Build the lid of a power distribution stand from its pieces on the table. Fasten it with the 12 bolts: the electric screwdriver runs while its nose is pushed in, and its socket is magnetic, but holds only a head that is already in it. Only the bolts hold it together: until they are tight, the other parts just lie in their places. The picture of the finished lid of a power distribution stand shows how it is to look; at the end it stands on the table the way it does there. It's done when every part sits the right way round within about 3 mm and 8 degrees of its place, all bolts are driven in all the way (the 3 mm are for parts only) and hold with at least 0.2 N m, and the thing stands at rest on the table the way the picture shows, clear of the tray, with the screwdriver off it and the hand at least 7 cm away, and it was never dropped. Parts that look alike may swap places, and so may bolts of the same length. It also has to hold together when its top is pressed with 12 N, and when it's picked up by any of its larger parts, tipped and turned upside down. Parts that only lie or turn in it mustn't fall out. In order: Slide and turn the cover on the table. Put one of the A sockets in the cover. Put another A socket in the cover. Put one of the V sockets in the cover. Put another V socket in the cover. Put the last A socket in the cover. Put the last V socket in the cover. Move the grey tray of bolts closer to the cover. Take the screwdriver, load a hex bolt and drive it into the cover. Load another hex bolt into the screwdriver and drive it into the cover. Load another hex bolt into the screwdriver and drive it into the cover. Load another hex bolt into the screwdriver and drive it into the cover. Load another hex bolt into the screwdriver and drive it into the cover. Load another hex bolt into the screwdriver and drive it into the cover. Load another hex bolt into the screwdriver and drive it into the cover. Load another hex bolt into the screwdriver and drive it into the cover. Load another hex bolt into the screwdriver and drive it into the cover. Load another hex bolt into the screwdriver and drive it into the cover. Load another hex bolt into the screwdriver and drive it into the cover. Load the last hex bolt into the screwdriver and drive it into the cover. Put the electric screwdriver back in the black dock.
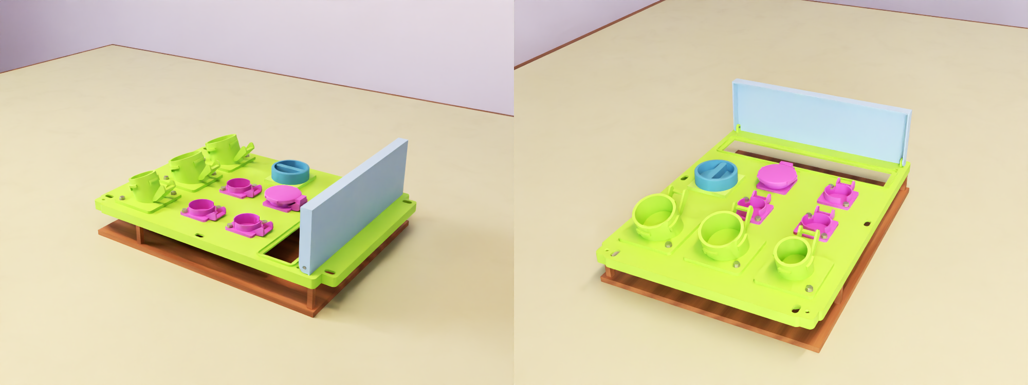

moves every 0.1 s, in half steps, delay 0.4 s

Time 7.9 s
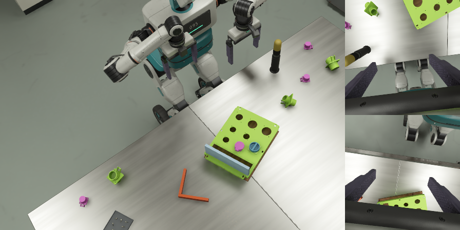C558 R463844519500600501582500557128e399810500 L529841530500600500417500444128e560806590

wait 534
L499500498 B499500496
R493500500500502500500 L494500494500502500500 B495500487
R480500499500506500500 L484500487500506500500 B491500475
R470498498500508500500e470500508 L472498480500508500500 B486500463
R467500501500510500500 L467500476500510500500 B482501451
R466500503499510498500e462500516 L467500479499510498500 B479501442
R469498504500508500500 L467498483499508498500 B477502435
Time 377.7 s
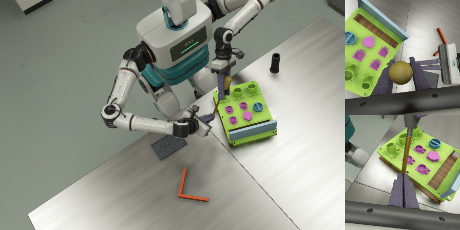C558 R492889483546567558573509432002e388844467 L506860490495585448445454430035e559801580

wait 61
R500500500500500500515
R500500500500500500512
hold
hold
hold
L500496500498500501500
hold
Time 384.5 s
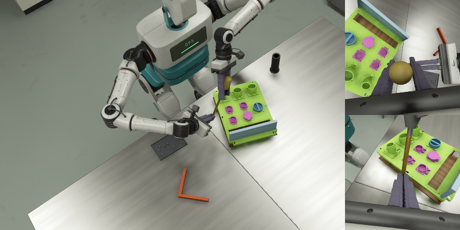C558 R492889483546567558573509432003e388844467 L506861490495585448445454430035e560801580

R493494493501502502500 L507490507500500500500
R483484482502504503500 L514482514502500496500
R477486480506514513500e484482506 L523484528504500492500
R472500483512528528500 L534496540509500489500
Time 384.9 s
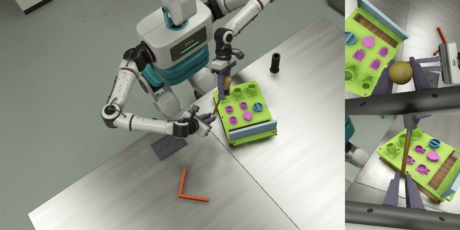C558 R492889483546567558573509432014e388844467 L506861490495585448445454430035e560801580

R463512481516544542500 L543504550512500485500e504488528
R455518480520558552500 L547506555514500481500
R450518476522566555500 L547506560516500480500
R450518476522568555500 L547508560517500482500
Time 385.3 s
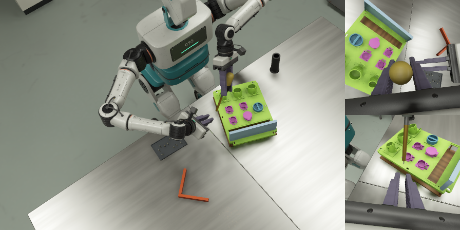C558 R488887480546568557566517427014e386842467 L510859494498587450444458429035e561801583

R453516476521568553500 L546508558515500483500
R451516477517570551500 L545506557515500483500e500492529
R453516476516574549500 L543510558517500482500
R453514476517576547500e478482514 L542512556515500483500
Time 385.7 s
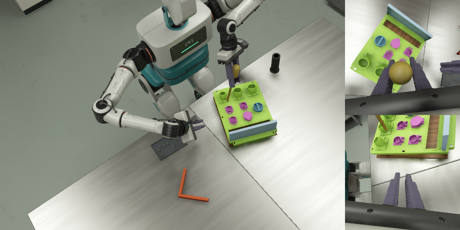C558 R478890475542577549516547413014e381838470 L520860507510591460439474425035e562799590

R452516475514576543500 L537516545512500485500
R450516476513578542500 L529520533509500489500
R450518476512580540500 L517528518507500493500
R450518476508580538500 L509534506
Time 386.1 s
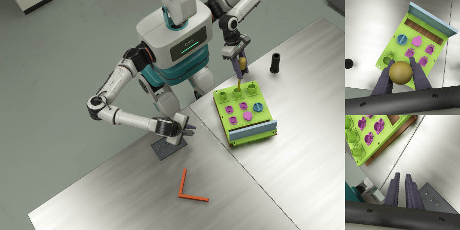C558 R467894470535585539452552430014e375835472 L530863519522593470436491424035e563798596

R453516476507582536500e478494514 L504524499
R453514476508584533500 Le501498502
R453514476506584530500 L498498501
R453516476503584527500
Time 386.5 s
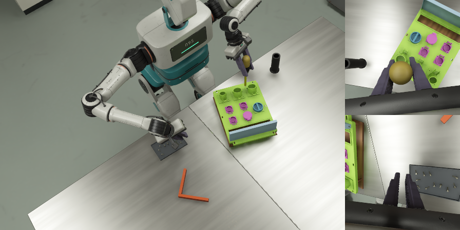C558 R456898464528591529409535478014e370833476 L536868525529592476436500423035e565799598

R453516476502586525500
R452516475499586524500 L500498500
R457516478498576518500
R466514482497562514495
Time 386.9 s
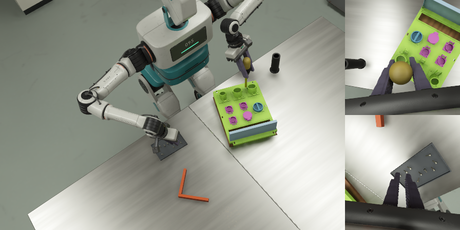C558 R445901459520596518409512540014e365833479 L536870525529592476436500423035e565800598

R478520488498540508500
R488528493499518503500
R496522498501506502504
Re501508497
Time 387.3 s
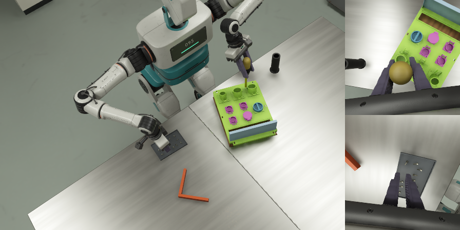C558 R436905454513599508447501585014e360835482 L536870525529592476436500423035e565800598

hold
hold
hold
R500500500
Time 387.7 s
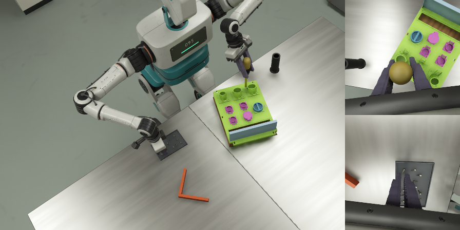C558 R434909453511599506459499591008e359837482 L536870525529592476436500423035e565800598

hold
hold
hold
hold
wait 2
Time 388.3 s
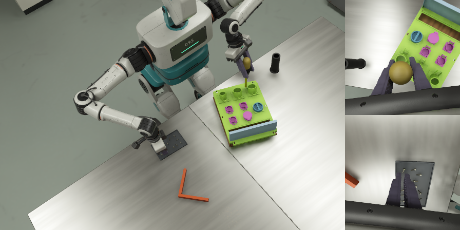C558 R434909453511599506459499591008e359838482 L536871525529593476436500423035e565799598

hold
hold
hold
hold
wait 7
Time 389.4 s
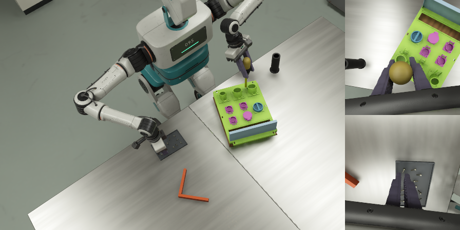C558 R434909453511599506459499591008e359838482 L536870525529592476436500423035e565799598

hold
hold
hold
hold
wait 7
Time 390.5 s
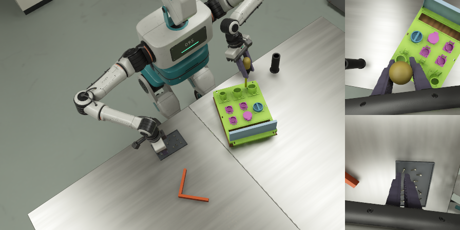C558 R434909453511599506459499591008e359838482 L536871525529592476436500423035e565799598

hold
hold
hold
hold
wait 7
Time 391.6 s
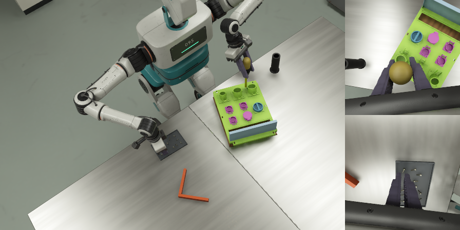C558 R434909453511599506459499591008e359838482 L536870525529592476436500423035e565799598

hold
hold
hold
hold
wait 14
